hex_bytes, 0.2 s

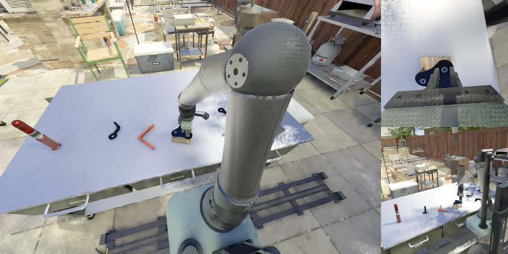R -13 563 408, 0 100 -1, -11 -1 -99, 25. Base. Head -13 52. Camera 651, 0 78 62, 100 0 0

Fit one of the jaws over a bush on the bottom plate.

8008087AA800800800C69800800800800800
